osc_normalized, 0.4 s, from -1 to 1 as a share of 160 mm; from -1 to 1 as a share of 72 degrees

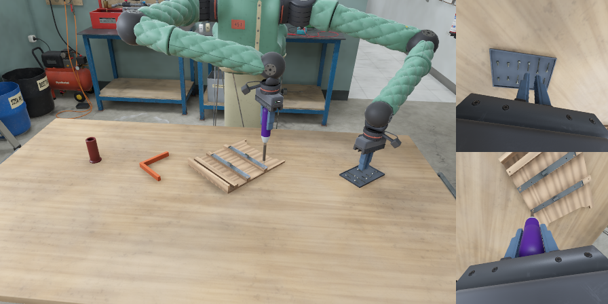R 714 108 212, 1 -2 -100, -86 -50 0, 34. L 710 477 55, 4 -4 -100, 57 -82 6, 11. Base. Camera 1798 81 760, -85 -9 -53, -10 99 0

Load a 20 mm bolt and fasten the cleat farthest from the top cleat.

[-0.003, 0.001, -0.002, 0.000, -0.006, 0.000, 1.00, 0.001, 0.045, -0.127, 0.016, 0.029, 0.041, 0.80, 0.000, 0.000, 0.000]
